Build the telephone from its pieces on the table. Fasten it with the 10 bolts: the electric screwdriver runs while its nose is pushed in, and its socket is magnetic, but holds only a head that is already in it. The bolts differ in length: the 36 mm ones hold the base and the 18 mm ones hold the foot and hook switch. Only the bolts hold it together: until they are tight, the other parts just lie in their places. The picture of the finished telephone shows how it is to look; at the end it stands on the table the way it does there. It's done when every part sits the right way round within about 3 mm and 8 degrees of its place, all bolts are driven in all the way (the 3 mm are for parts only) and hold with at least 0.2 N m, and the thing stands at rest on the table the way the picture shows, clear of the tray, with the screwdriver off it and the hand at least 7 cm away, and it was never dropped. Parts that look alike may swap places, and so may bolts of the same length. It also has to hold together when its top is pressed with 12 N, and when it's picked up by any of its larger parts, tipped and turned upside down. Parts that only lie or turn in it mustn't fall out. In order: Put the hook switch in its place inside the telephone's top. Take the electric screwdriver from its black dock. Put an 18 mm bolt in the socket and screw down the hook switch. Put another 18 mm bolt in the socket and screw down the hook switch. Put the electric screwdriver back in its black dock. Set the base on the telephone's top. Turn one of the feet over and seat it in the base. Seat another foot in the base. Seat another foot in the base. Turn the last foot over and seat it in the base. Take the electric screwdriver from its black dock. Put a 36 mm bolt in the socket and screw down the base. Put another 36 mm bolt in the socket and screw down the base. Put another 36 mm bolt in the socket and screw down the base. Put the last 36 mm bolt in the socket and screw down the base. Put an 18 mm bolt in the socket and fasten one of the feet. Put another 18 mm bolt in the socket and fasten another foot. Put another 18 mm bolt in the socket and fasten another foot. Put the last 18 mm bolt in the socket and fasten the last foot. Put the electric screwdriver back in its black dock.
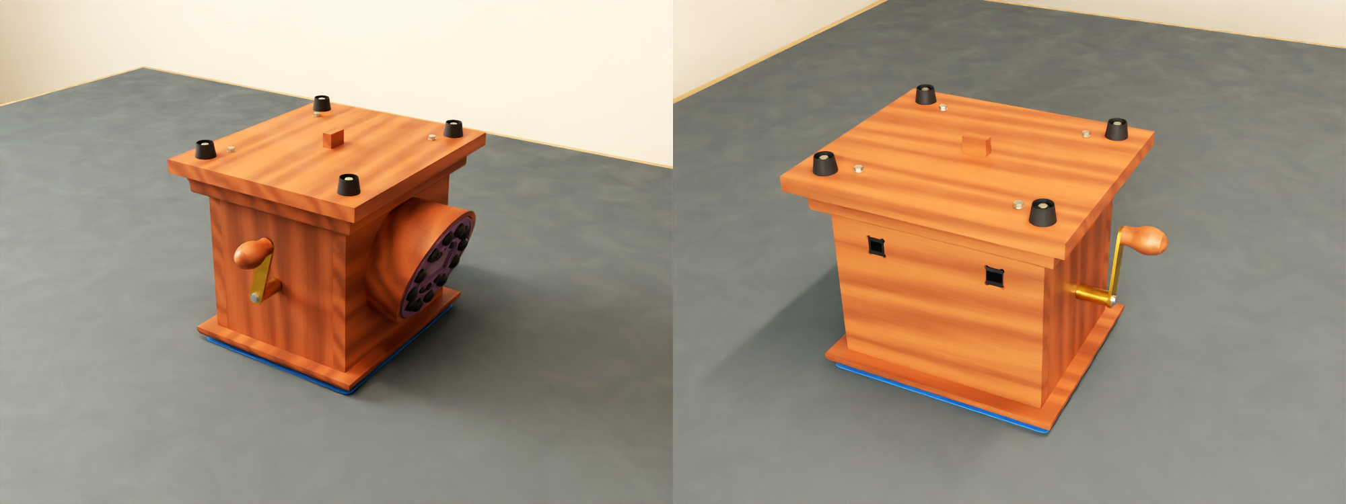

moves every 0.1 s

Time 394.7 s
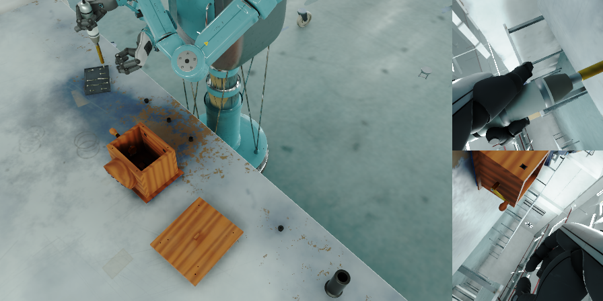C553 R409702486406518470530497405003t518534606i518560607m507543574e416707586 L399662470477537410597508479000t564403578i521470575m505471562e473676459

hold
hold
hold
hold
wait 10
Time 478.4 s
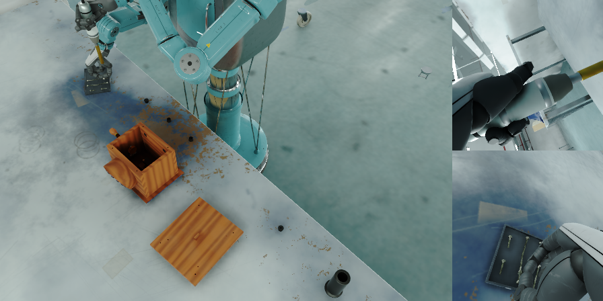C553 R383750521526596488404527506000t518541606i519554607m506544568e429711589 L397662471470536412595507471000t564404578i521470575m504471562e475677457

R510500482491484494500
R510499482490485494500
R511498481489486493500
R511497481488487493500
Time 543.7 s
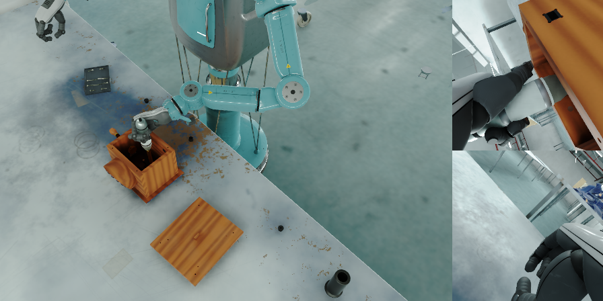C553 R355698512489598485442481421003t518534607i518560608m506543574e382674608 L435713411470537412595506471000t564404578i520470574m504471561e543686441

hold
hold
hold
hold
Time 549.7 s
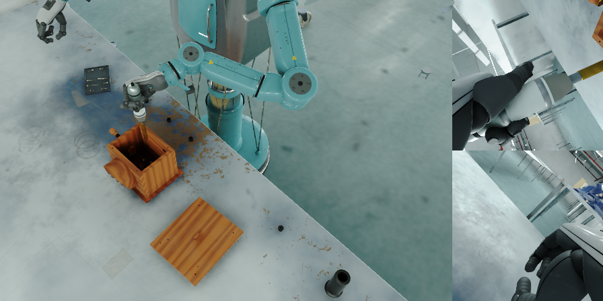C553 R357698509489598485441481421003t518534607i518560608m506543574e384673606 L437679409471536411595506471000t565404578i521470574m504471561e543671429

B499539500
B499548500
B500555500
B500560500
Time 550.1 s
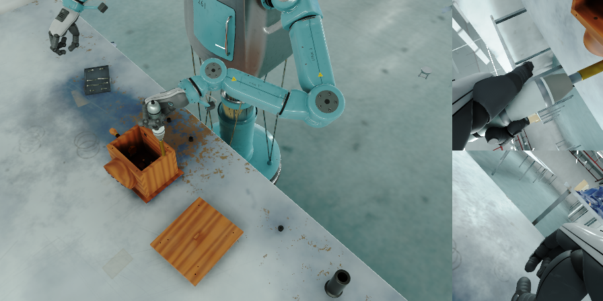C553 R370698495489598485442481421003t518534607i518560608m506543574e398673592 L451679395471536412595506471000t565404578i521470574m504471561e557671414

B499563499
B499564499
B499563500
B499560500
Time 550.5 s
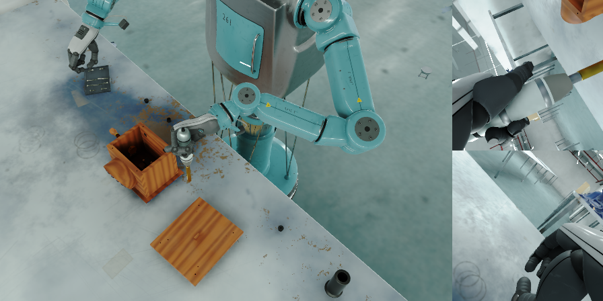C553 R392698472489598485441481421003t518534607i518560608m506543574e417673572 L472679372470536412595506471000t565404578i521470574m504471561e576671394

B500555500
B500547500
L499499501 B500538500
B500527500
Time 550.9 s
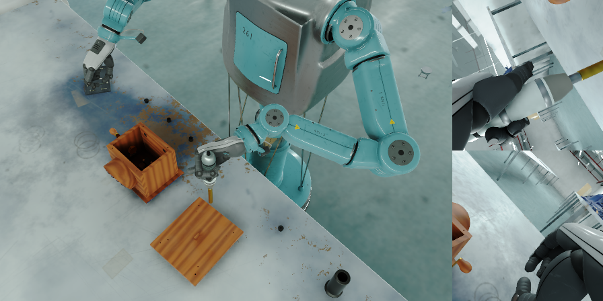C553 R405698458489598485441482421003t518534607i518560608m506543574e432674556 L486679358470536412595506470000t565404578i521470574m504471561e591671378

B500516500
hold
hold
hold
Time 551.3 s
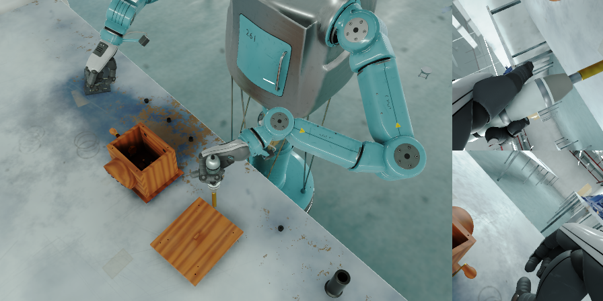C553 R407698456489598485441481421003t518534607i518560608m506543574e434674553 L487679356470536412595506470000t565404578i521470574m504471561e594671375

hold
hold
hold
hold
hold
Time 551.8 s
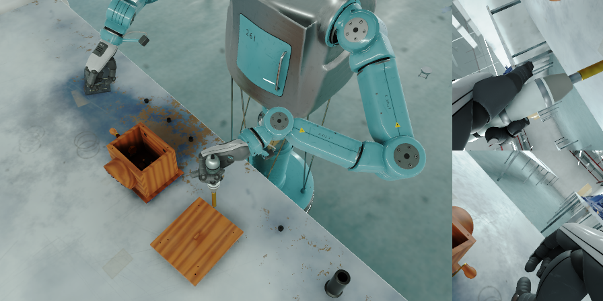C553 R407698456489598485441481421003t518534607i518560608m506543574e434674553 L487679356470536412595506470000t565404578i521470574m504471561e594671375

R500500500
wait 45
L502500499
L508500496
L516501492
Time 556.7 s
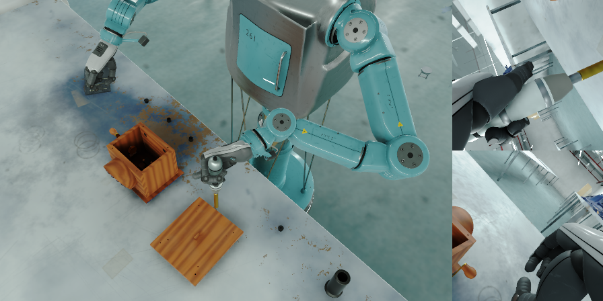C553 R407698456489598485441481421003t518534607i518560608m506543574e434674553 L488679355470536412595506471000t565404578i521470574m504471561e595671375

L526503487
L535505483
L542505479
L544505477
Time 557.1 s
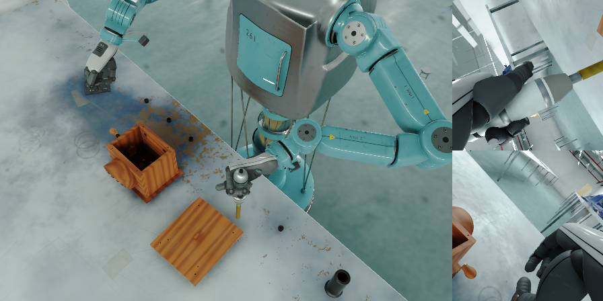C553 R407698456489598485441481421003t518534607i518560608m506543574e434673553 L504681348470536412595506470000t565404578i521470574m504471561e611661377

L544506477
L543506478
L543506479
L543506479
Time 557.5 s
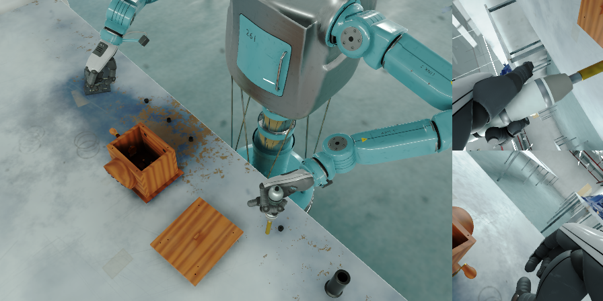C553 R407698456489598485441481421003t518534607i518560608m506543574e434673553 L523684339470536412595506470000t565404578i521470574m504471561e624639381

L543506478
L544505477
L545505478
L545506479
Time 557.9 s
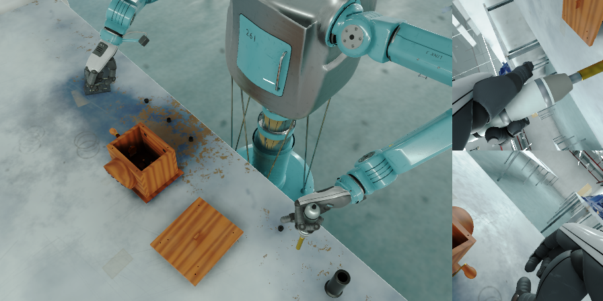C553 R407698456489598485441481421003t518534607i518560608m506543574e434673553 L541687330470536412595506470000t565404578i521470574m504471561e628623386

L545505478
L544505478501500500500
L542506478
L538508481
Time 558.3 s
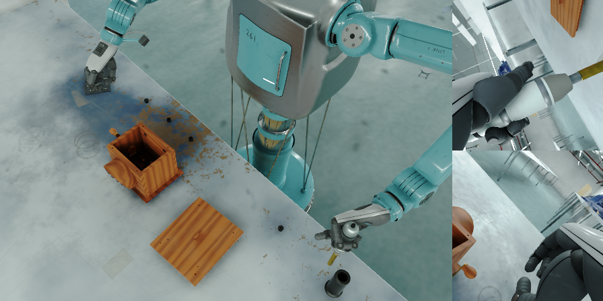C553 R407698456489598485441481421003t518534607i518560608m506543574e434673553 L560689321470536412595506470000t565404578i521470574m504471561e630618389

L531511485
L521513490
L511512494
L504508498
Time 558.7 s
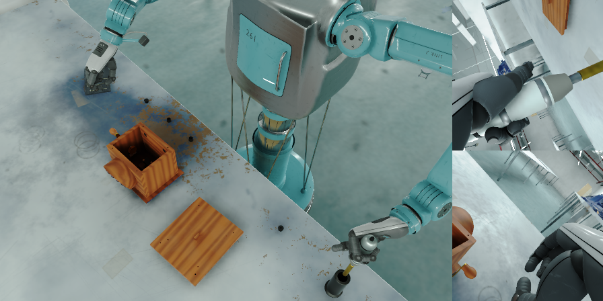C553 R407698456489598485441481421003t518534607i518560608m506543574e434673553 L568694317470537412595506470000t565404578i521470574m504471561e630620388

L500504500
hold
hold
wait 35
L500500500
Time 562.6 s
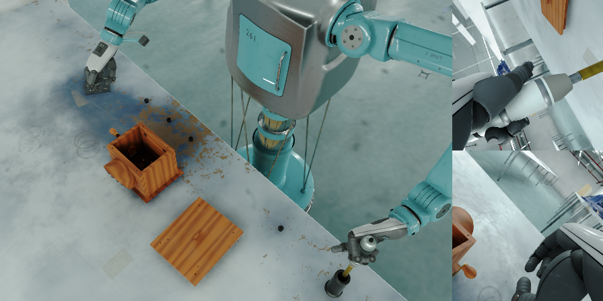C553 R407698456489598485441481421003t518534607i518560608m506543574e434673553 L567695317470537412595506470000t565404578i521470574m504471561e630621388

L500502500
L500506500
L500511500
L500516500
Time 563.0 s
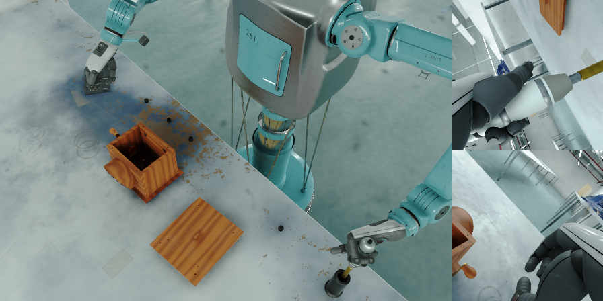C553 R407698456489598485441481421003t518534607i518560608m506543574e434673553 L567698317470537412595506470000t565404578i521470574m504471561e629623387

L500521500
L500524501
L500524501
L500522500
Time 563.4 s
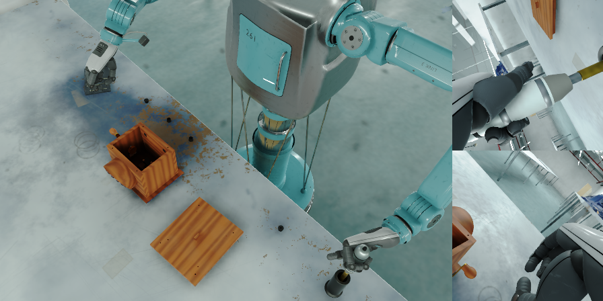C553 R407698456489598485441481421003t518534607i518560608m506543574e434674553 L567707317470537412595506470000t565404578i521470574m504471561e628630385

L500520500
L500517501
L500514501
L501510501
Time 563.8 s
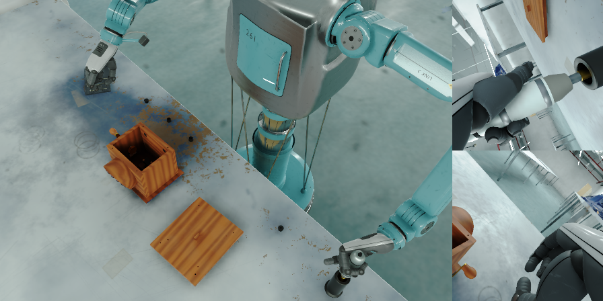C553 R407698456489598485441481421003t518534607i518560608m506543574e434673553 L567715317470536412595506470000t565404578i521470574m504471561e627637383

L501507500
hold
hold
hold
hold
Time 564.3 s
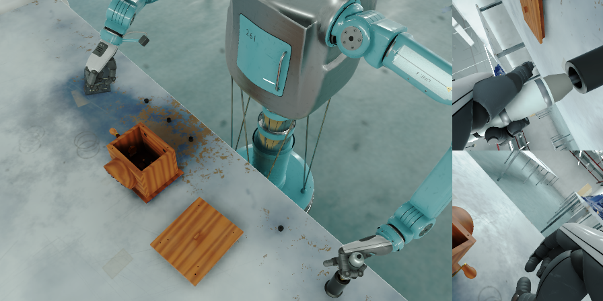C553 R407698456489598485441481421003t518534607i518560608m506543574e434673553 L568717317470537412595506470000t565404578i521470574m504471561e627639383

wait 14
L500500501
hold
L499501501
L499502500
hold
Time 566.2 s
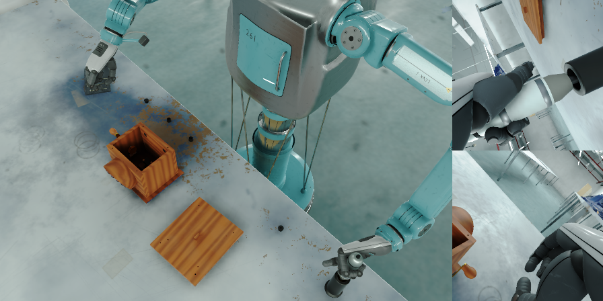C553 R407698456489598485441481421003t518534607i518560608m506543574e434673553 L567718317470537412595506470000t565404578i521470574m504471561e627639383

L500502500
hold
L500502500
L500501500
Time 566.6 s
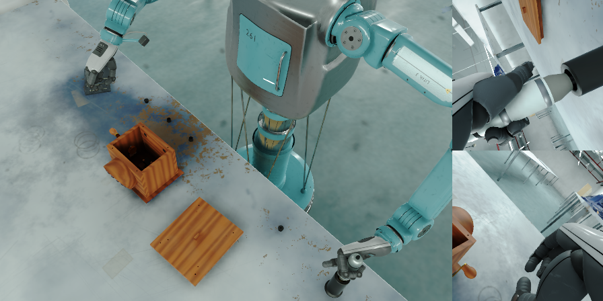C553 R407698456489598485441481421003t518534607i518560608m506543574e434673553 L567718317470537412595506470000t565404578i521470574m504471561e627640383

L500502501
hold
L500502500
L500502500
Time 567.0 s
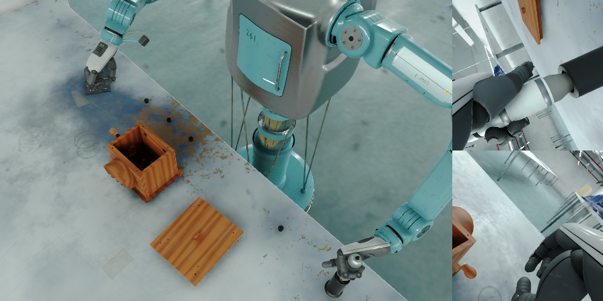C553 R407698456489598485441481421003t518534607i518560608m506543574e434673553 L567719317470537412595506470000t565404578i521470574m504471561e626641383

L500502500
L500502500
L500502500
L500502501
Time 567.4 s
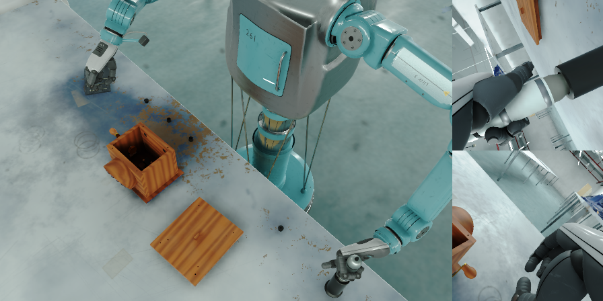C553 R407698456489598485441481421003t518534607i518560608m506543574e434673553 L567720317470537412595506470000t565404578i521470574m504471561e626642383

L500502501
L500502501
L500502500
hold
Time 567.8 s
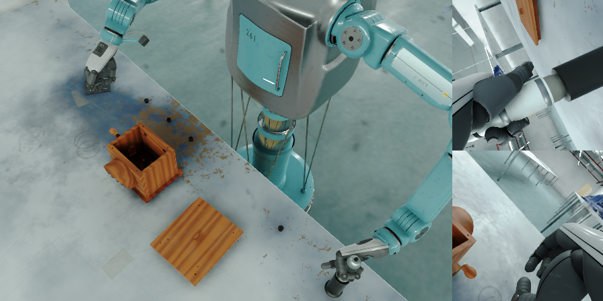C553 R407698456489598485441481421003t518534607i518560608m506543574e434673553 L567721317470536412595506470000t565404578i521470574m504471561e626643383

L501501501
L500499500
hold
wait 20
Li501501492m501498493
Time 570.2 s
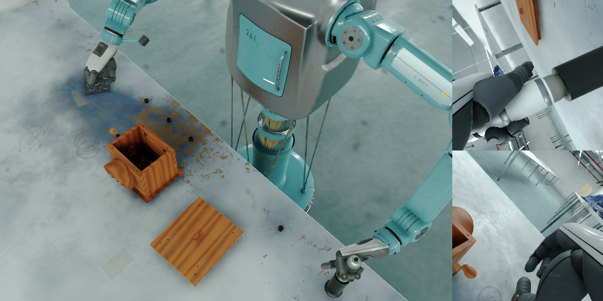C553 R407698456489598485441481421003t518534607i518560608m506543574e434673553 L567721317470537412595506471000t565404578i521470574m504471561e626643383

L501500501i501498492m501497496
Li501493496m501490503
Li501484501m500483514
Li501482500m500479515
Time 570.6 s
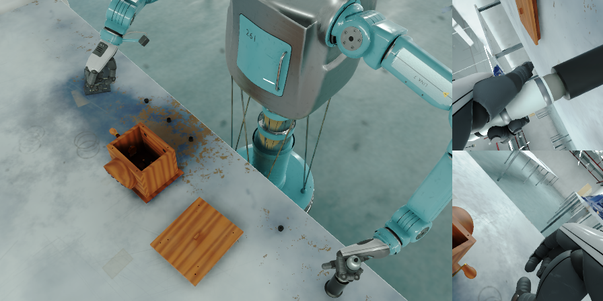C553 R407698456489598485441481421003t518534607i518560608m506543574e434673553 L568721317471536412595506471000t564404578i521465577m505467567e626642383

Lt500500502i501484498m500480511
Li502487495m501484504
L497502503i502487497m501481508
Lt496500502i502486494m500483506
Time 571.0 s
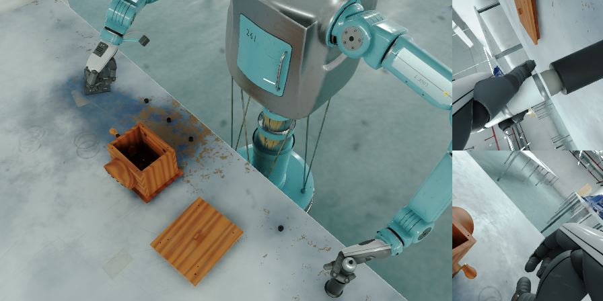C553 R407698456489598485441481421003t518534607i518560608m506543574e434673553 L568721316470536411595505470000t568405578i521451585m505450582e626642383

L498503504t493499503i502485497m500481510
L500504504i502486495
L502504504t497502504i501484499m499487510
L504503504t498503505i500485498m499494505
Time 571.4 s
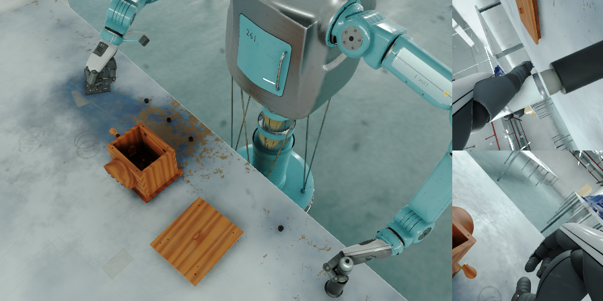C553 R407698456489598485441481421003t518534607i518560608m506543574e434673553 L569720317470536412595506470000t564402577i523441589m505430593e626642383

L505503504i498482502m499490509
L505503504t499504505i498488499m500494508
L505503503t500504505i498483502m500487512
L505502502t500503504i499489502m500494508
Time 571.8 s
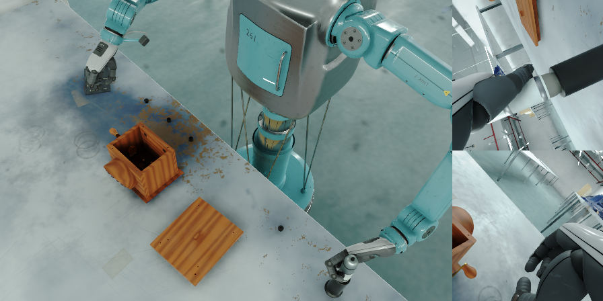C553 R407698456489598485441481421003t518534607i518560608m506543574e434674553 L571721318470537412595506470000t562405581i520424593m504419605e627641383

L507501500t499501502i499487505m500495506
L508500500i501499507m501504501
L507496500t501500501i502504506m501501502
L504491500t501500500i503506506
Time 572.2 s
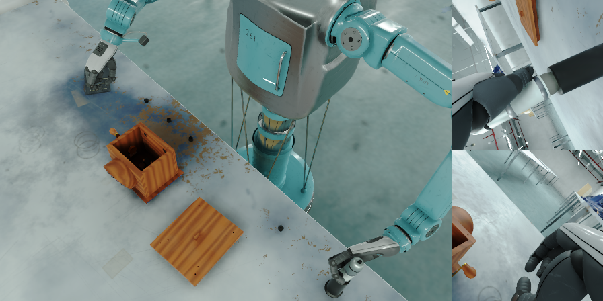C553 R407698456489598485441481421003t518534607i518560608m506543574e434674553 L573721318470537412595506471000t561405583i520415600m505417610e627640383

L503485500t502500500
L501480500t502500499
L500476500t502500498
L499473500t501499497
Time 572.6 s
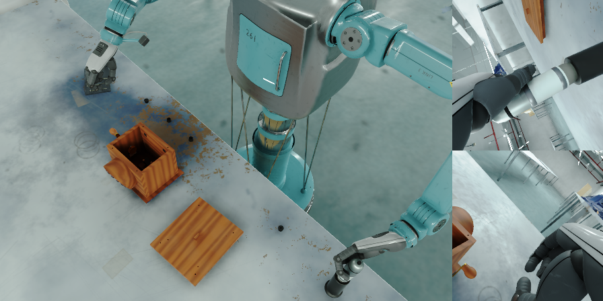C553 R407698456489598485441481421003t518534607i518560608m506543574e434673553 L574713318471537412595506471000t564406582i523419604m505416611e628633384

L500469500
L500466500
L500465500
L500466500
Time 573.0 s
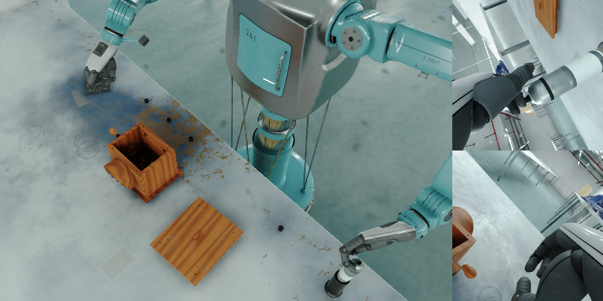C553 R407698456489598485441481421003t518534607i518560608m506543574e434673553 L574699318471537412595506471000t564405580i523420604m505416611e629621387

L500472500
L500480500
L500489500
hold
